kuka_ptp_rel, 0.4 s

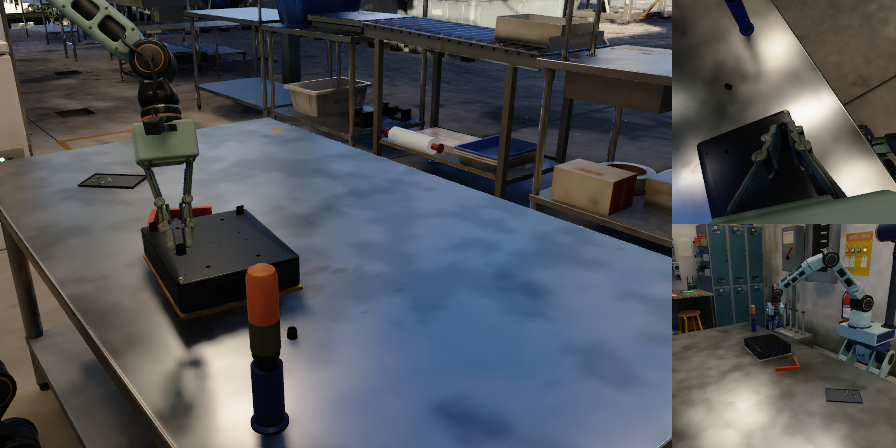R joints 10 38 -32 96 -6 43 74, 434 -391 124, -12 -39 -91, -97 25 2, 14. Torso joints 281. Base. Camera 83 -1298 532, 55 74 -38, 80 -59 -1

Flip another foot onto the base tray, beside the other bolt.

PTP_REL {A1 -0.01, A2 1.01, A3 -0.25, A4 -0.05, A5 -0.11, A6 -1.10, A7 0.48}
GRIP(8.2)
